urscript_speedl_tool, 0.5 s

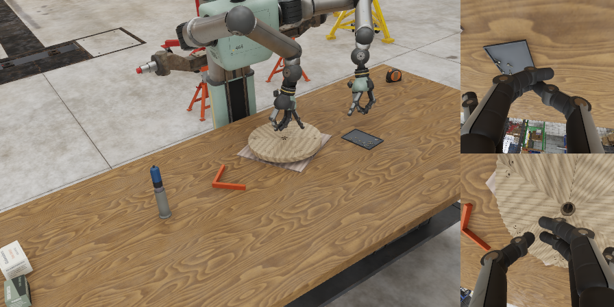R 100 926 1624, -28 95 -13, 85 31 42, 6, tips 0 -13 145, 23 11 147, 0 11 146, -23 101 131. L 479 951 1737, 5 93 -37, 93 10 36, 0, tips 0 3 139, 23 11 135, 0 -8 144, -23 -95 135. Base. Camera 1801, -6 53 84, 99 11 0

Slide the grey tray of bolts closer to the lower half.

speedl(in_tool([0.000, 0.000, 0.000, 0.00, 0.00, 0.00]), a=5) # right
rq_move(244) # right
set_thumb([0.000, 0.000, 0.000]) # right
set_index([0.000, 0.000, 0.000]) # right
set_middle([0.000, 0.000, 0.000]) # right
set_ring([0.000, 0.000, 0.000]) # right
speedl(in_tool([0.000, 0.000, 0.000, 0.00, 0.00, 0.00]), a=5) # left
rq_move(243) # left
set_thumb([0.000, 0.048, 0.027]) # left
set_index([0.000, -0.043, 0.019]) # left
set_middle([0.000, -0.036, 0.020]) # left
set_ring([0.000, -0.016, -0.014]) # left
set_base([0.000, 0.000, 0.000])
